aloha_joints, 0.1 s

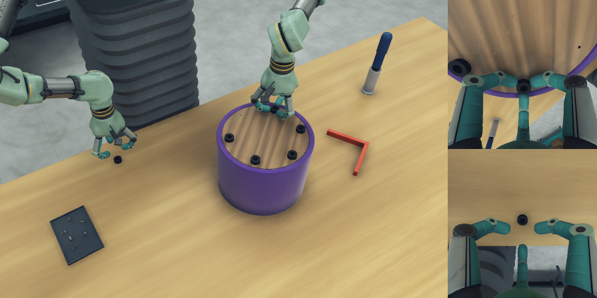R joints 75 41 -131 126 -155 71 23, 292 -208 56, 0 0 -100, -50 -86 0, 43, tips 0 -30 133, 26 15 133, -25 15 133. L joints 78 38 -94 96 -129 96 -90, 509 200 188, 0 0 -100, -50 -86 0, 25, tips 0 23 132, 17 -7 132, -19 -7 131. Torso joints 481. Base. Camera 1130 -340 973, -56 34 -76, 51 86 0
[1.366, 0.664, -1.641, 1.671, -2.259, 1.670, -1.574, 0.18, 0.000, 0.023, 0.132, 0.017, -0.007, 0.132, -0.019, -0.007, 0.131, 1.300, 0.711, -2.281, 2.203, -2.699, 1.238, 0.402, 0.31, 0.000, -0.030, 0.133, 0.026, 0.015, 0.133, -0.025, 0.015, 0.133, 0.481, 0.000, 0.000, 0.000]

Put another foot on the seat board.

[1.366, 0.663, -1.641, 1.670, -2.259, 1.671, -1.574, 0.29, 0.000, 0.029, 0.133, 0.026, -0.013, 0.133, -0.027, -0.014, 0.132, 1.301, 0.712, -2.281, 2.203, -2.697, 1.237, 0.401, 0.31, 0.000, -0.030, 0.133, 0.025, 0.015, 0.133, -0.025, 0.015, 0.132, 0.481, 0.000, 0.000, 0.000]
